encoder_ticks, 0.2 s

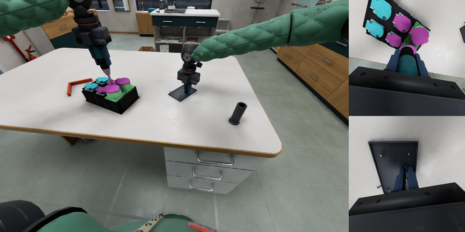R joints 111 23 -117 100 -74 68 95, 758 10 15, 0 0 -100, -42 -91 0, 9. L joints 113 67 -93 117 105 -101 52, 638 369 219, 0 0 -100, 1 -100 0, 36. Torso joints 445. Base. Camera 141 13 445, 69 8 -72, 12 -99 0
3308,2307,715,3191,1205,2827,3128,9,3329,2813,985,3384,3248,900,2641,36,445,0,0,2048

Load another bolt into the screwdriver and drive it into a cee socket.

3307,2307,714,3190,1205,2828,3127,9,3324,2814,984,3386,3245,905,2640,30,445,0,0,2048
